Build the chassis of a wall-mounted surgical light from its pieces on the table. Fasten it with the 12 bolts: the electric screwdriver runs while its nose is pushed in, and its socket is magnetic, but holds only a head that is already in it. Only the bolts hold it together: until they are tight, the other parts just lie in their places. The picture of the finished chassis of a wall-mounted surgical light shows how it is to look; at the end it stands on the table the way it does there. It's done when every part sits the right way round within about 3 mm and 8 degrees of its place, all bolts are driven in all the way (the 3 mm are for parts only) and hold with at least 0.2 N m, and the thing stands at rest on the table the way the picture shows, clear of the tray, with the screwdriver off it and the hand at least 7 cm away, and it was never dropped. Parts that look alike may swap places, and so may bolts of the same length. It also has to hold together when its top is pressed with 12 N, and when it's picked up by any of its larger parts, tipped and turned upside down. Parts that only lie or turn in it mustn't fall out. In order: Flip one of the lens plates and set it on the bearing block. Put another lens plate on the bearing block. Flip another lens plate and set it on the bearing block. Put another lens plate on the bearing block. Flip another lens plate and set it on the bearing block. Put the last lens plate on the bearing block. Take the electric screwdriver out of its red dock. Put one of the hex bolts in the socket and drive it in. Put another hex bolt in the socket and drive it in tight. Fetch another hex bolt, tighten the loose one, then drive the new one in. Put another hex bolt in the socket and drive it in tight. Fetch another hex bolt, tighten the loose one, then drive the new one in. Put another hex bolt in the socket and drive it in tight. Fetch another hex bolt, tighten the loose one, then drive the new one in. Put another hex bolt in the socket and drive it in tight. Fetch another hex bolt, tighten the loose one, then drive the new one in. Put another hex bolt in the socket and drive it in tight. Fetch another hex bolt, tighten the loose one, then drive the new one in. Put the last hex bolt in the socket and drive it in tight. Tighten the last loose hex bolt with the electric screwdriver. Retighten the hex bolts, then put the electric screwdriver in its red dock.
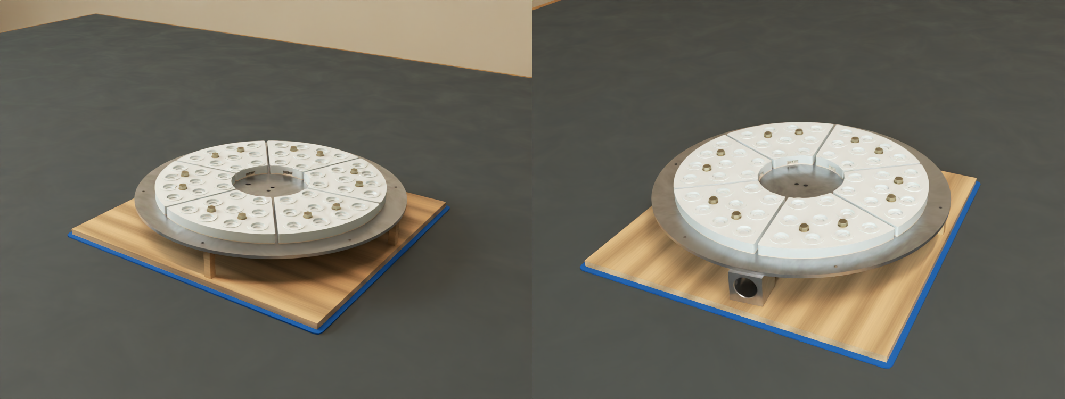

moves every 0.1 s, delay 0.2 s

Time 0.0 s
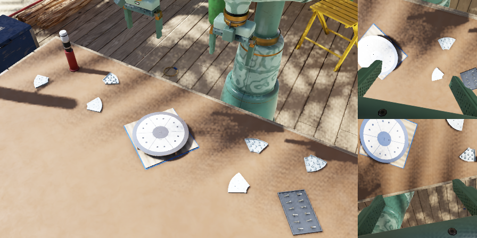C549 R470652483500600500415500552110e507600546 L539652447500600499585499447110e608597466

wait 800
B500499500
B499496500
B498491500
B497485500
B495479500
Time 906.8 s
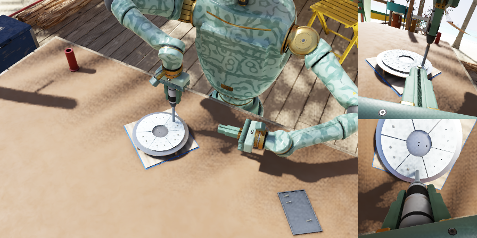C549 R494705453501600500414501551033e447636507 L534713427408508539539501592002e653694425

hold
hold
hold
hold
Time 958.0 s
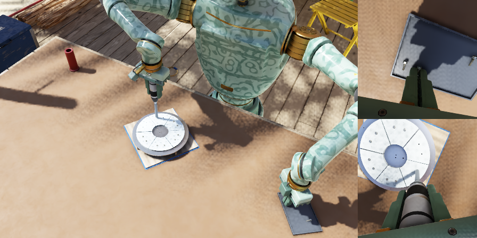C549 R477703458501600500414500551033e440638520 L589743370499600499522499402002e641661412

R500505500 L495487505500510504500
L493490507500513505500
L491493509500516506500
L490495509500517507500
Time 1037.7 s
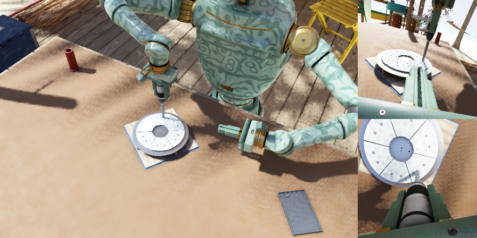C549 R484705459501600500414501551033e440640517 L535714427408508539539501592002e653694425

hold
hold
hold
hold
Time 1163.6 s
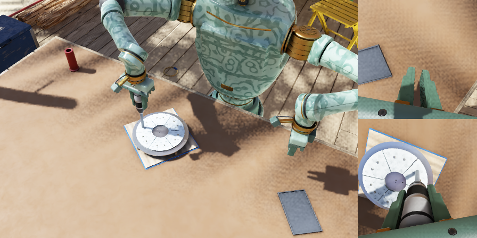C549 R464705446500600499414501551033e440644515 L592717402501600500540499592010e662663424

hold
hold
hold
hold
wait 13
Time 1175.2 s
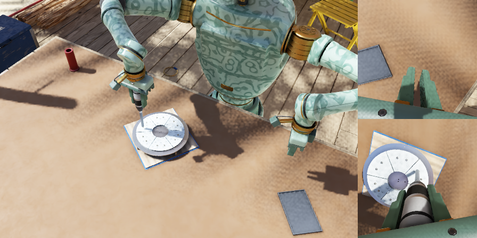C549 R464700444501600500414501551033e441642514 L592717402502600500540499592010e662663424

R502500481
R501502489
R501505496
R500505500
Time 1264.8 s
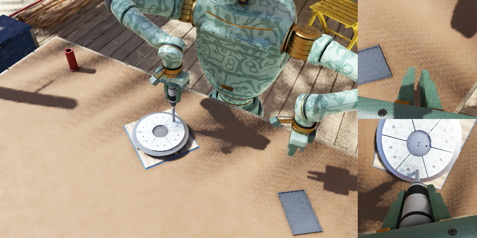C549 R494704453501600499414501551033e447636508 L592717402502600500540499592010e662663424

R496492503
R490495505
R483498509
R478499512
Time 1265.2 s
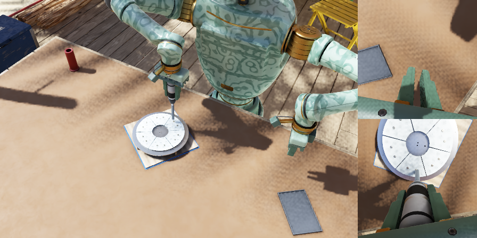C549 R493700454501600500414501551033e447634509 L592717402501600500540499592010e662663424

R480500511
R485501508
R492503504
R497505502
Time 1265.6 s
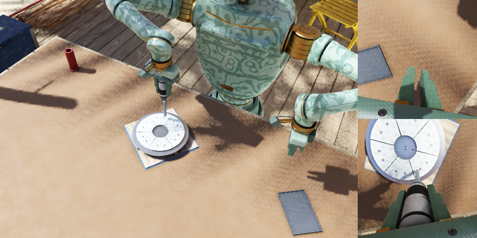C549 R485700458501600499414501551033e442635516 L592717402501600500540499592010e662663424

R500506501
R501505500
R501503500
R500502501
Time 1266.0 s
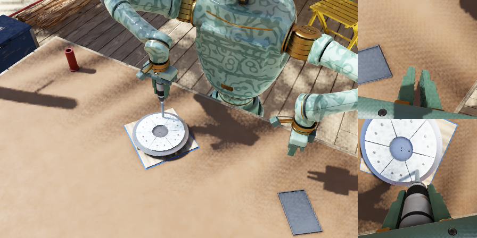C549 R484703459501600500414501551033e441637518 L592717402502600500540499592010e662663424

R500504501
R500507501
R500507500
hold
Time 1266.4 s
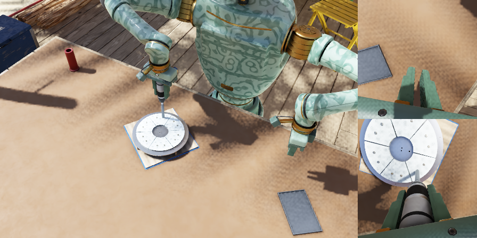C549 R484704459501600499414501551033e441638518 L592717402501600500540499592010e662663424

hold
hold
hold
hold
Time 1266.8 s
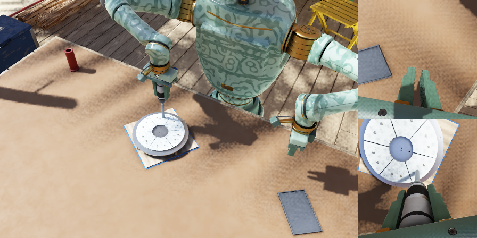C549 R484705459501600500414501551033e441638517 L592717402501600500540499592010e662663424

hold
hold
hold
hold
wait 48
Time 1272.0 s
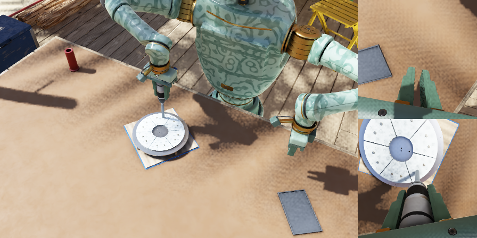C549 R484705459501600500414501551033e441638517 L592717402501600500540499592010e662663424

hold
hold
hold
hold
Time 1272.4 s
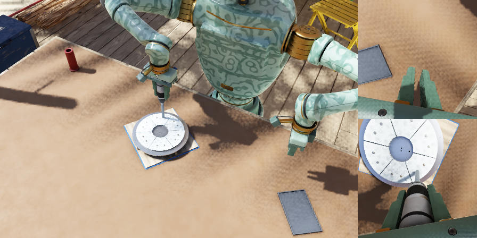C549 R484705459501600500414501551033e441638517 L592717402501600500540499592010e662663424

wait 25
R500502501
R500500501
R500497501
R500495501
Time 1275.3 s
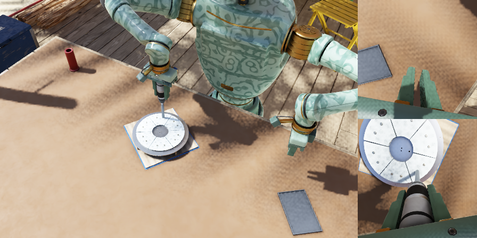C549 R484704459501600499414501551033e441638517 L592717402501600500540499592010e662663424

R500493501
R500489501
R498489501
R492493500
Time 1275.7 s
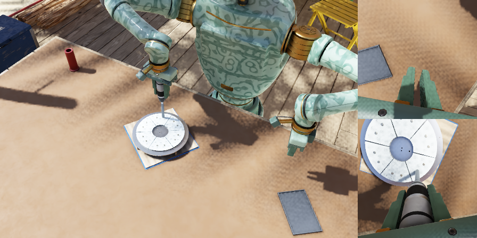C549 R484702459501600500414501551033e441637518 L592717402502600500540499592010e662663424

R487497499
R485499500
R487502500
R493504500
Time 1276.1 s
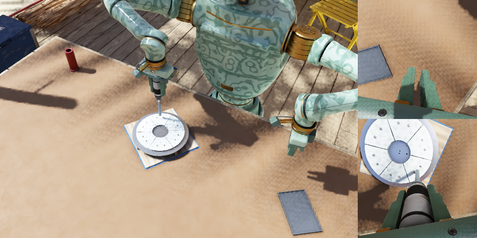C549 R480700459501600500414501551033e441636520 L592717402502600500540499592010e662663424

R498506500
R500505500
R500504501
R500503501
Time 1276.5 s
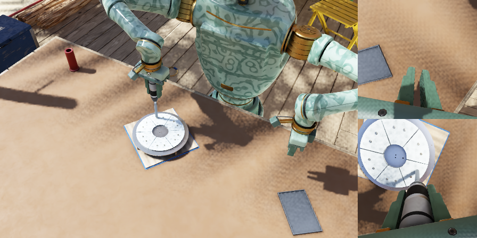C549 R477702458501600500414501551033e439638521 L592717402502600500540499592010e662663424

R500504501
R501507501
R501508501
R500507501
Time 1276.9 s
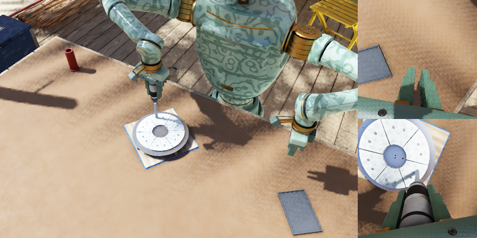C549 R477704459501600499414501551033e439639521 L592717402501600500540499592010e662663424

hold
hold
hold
hold
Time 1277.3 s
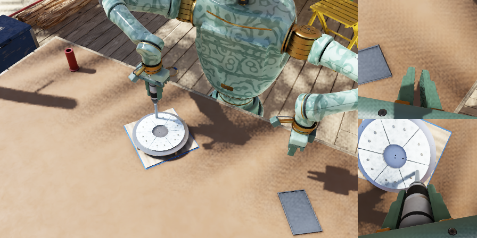C549 R477705458501600499414501551033e439640521 L592717402501600500540499592010e662663424

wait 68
R500503501
R500500501
R500497501
R500495501
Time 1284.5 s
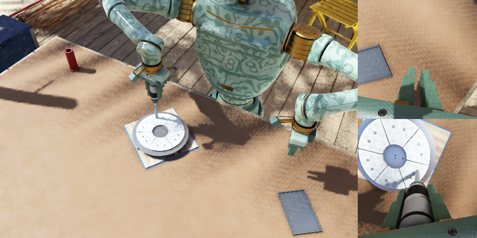C549 R477704458501600499414501551033e439640521 L592717402501600500540499592010e662663424

R500493501
R500489501
R498489500
R494494496
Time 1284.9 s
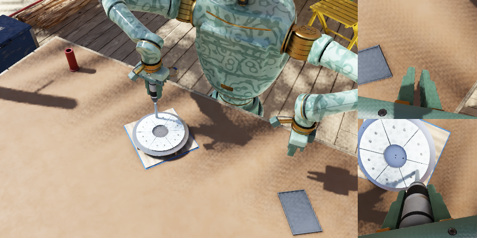C549 R477702458501600500414501551033e439639521 L592717402502600500540499592010e662663424

R488497492
R483498488
R481499487
R484500489
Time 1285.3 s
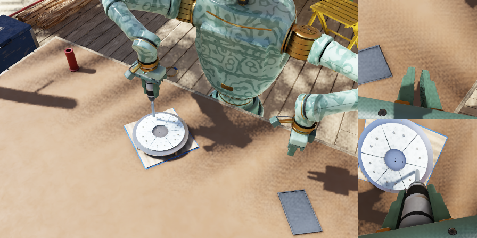C549 R474700456501600500414501551033e439638521 L592717402502600500540499592010e662663424

R489502493
R495504497
R499505499
R500505500
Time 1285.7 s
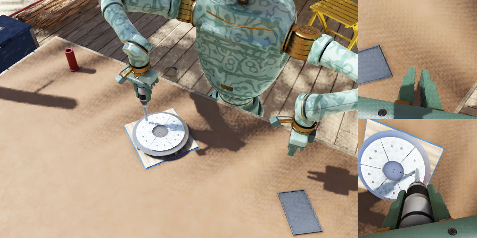C549 R467701452501600500414501551033e439640520 L592717402502600500540499592010e662663424

R500504501
R500503501
R500504501
R500507501
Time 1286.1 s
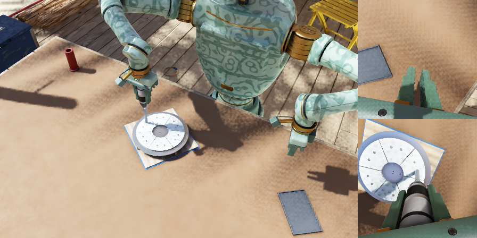C549 R467703452501600499414501551033e439641519 L592717402501600500540499592010e662663424

R500508501
hold
R500505501
hold
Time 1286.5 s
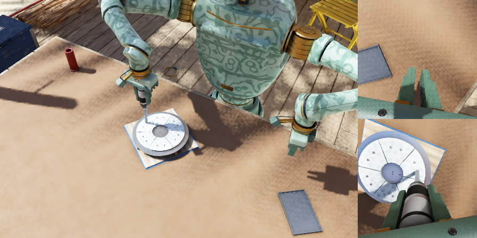C549 R467705452500600499414501551033e439642519 L592717402501600500540499592010e662663424

hold
hold
hold
hold
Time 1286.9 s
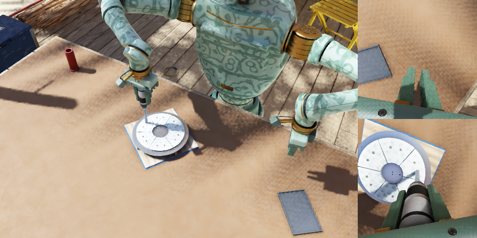C549 R467705452500600499414501551033e439642519 L592717402501600500540499592010e662663424

hold
hold
hold
hold
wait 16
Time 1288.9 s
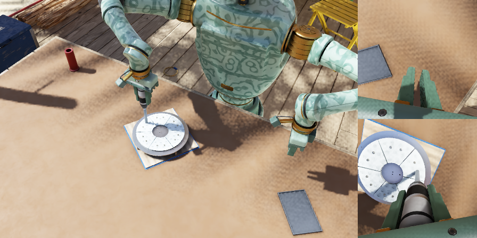C549 R467705452500600499414501551033e439642519 L592717402501600500540499592010e662663424

hold
hold
hold
hold
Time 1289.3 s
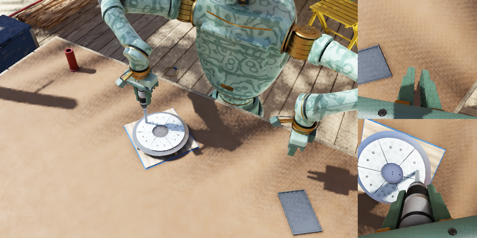C549 R467705452500600499414501551033e439642519 L592717402501600500540499592010e662663424

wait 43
R500503501
R500500501
R500497501
R500494501
R500493501
R500489501
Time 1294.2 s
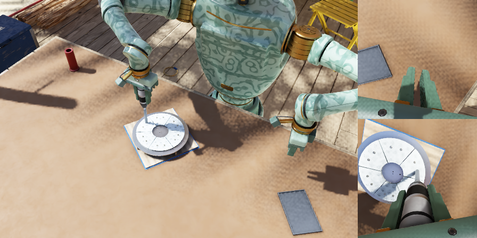C549 R467704452500600499414501551033e439642519 L592717402502600500540499592010e662663424

R500490499
R497493493
R494496488
R494499486
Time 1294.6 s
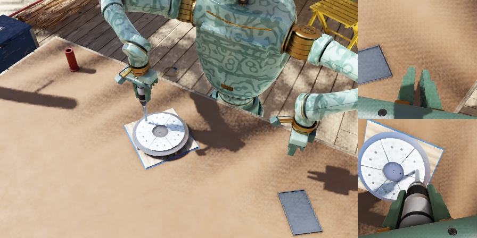C549 R467700452501600500414501551033e439640520 L592716402501600500540499592010e662663424

R495501488
R497505494
R499506499
R500506501
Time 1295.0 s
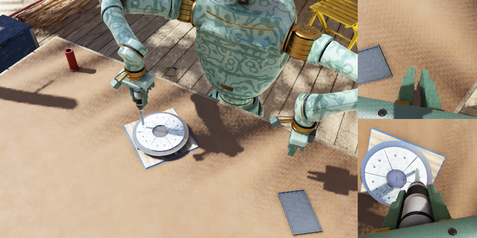C549 R464701446501600500414501551033e441641516 L592717402502600500540499592010e662663424

R500504501
R500503501
R500504501
R500507501
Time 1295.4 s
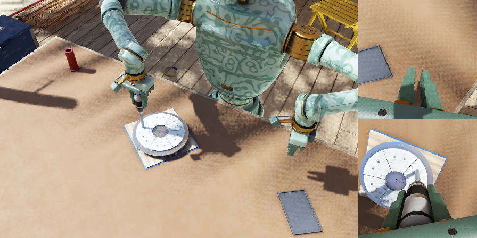C549 R464703446501600500414501551033e440642515 L592717402501600500540499592010e662663424

R500508501
hold
hold
hold
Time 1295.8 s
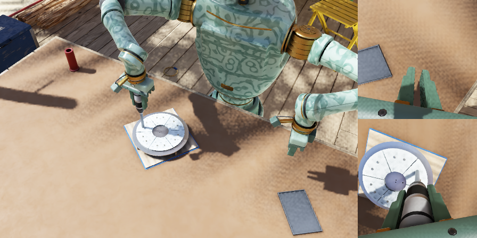C549 R464705446500600499414501551033e440643515 L592717402501600500540499592010e662663424

hold
hold
hold
hold
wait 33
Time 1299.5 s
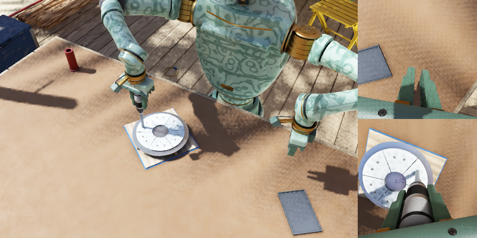C549 R464705446501600499414501551033e440643515 L592717402501600500540499592010e662663424

hold
hold
hold
hold
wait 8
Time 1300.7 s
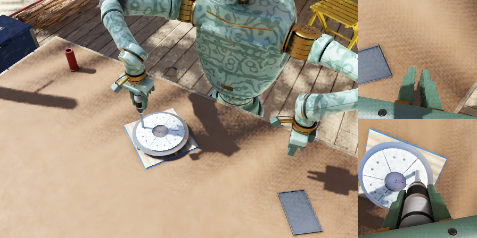C549 R464705446501600499414501551033e440643515 L592717402501600500540499592010e662663424

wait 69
R500502501
R500498501
R500493501
R500489501
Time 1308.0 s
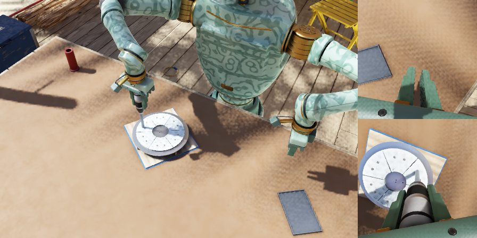C549 R464704446501600499414501551033e440643515 L592717402501600500540499592010e662663424

R500482501
R499479503
R494477507
R488475513
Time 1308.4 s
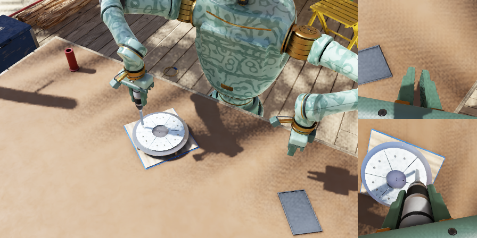C549 R464699446501600500414501551033e440641516 L592717402501600500540499592010e662663424

R482472520
R476473527
R471477533
R467484536
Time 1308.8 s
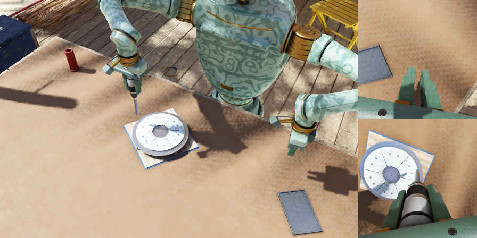C549 R458689453501600499414501551033e439636522 L592717402501600500540499592010e662663424

R465490538
R464495539
R464498540
R463499541
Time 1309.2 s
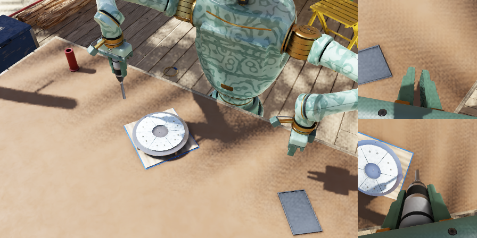C549 R445683468501600499414501551033e435637538 L592717402501600500540499592010e662663424

R463498542
R463497542
R463497541
R463498541
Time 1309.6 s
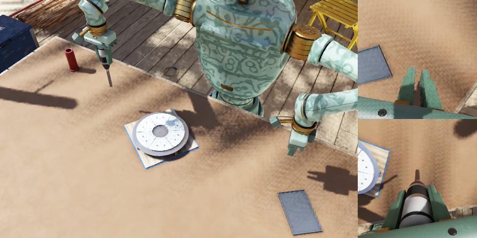C549 R430683485501600499414501551033e433643555 L592717402501600500540499592010e662663424

R463498541
R462498541
R462499541
R463499541
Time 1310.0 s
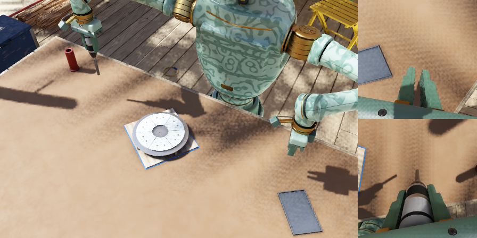C549 R415682502501600499414501551033e434650568 L592717402501600500540499592010e662663424

R463499542
R463498542
R463498541
R463498540
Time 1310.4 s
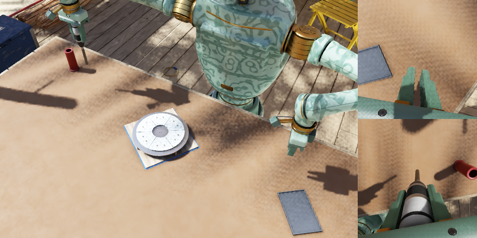C549 R399682520501600499414501551033e436655576 L592717402501600500540499592010e662663424

R463498540
R464497539
R468497536
R474498530
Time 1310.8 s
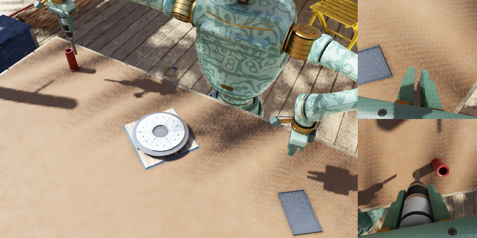C549 R384681537501600499414502551033e436657578 L592717402501600500540499592010e662663424

R481498521
R488499512
R495498505
hold
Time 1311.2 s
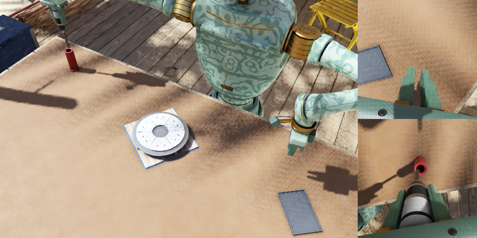C549 R375681548501600499414501551033e436655575 L592717402502600500540499592010e662663424

hold
hold
R500499500
hold
hold
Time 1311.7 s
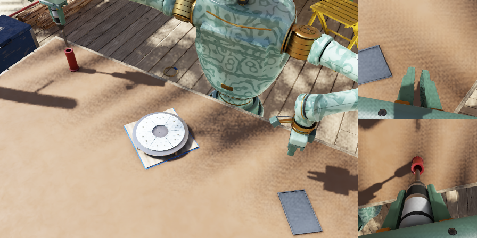C549 R374681549500600500414500551033e435655574 L592717402502600500540499592010e662663424

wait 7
R500500500
R500503501
R500510501
R500520501
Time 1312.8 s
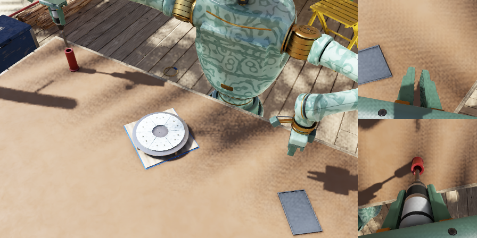C549 R374682548500600500414500551033e435655574 L592717402502600500540499592010e662663424

R500529500
R500534500
R500534500
R501532501
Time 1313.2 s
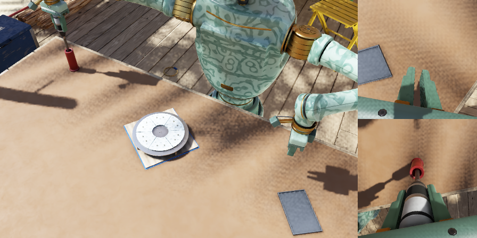C549 R373692548500600500414500551033e436658577 L592717402502600500540499592010e662663424

R501528501
R501522501
R501516501
R501512500
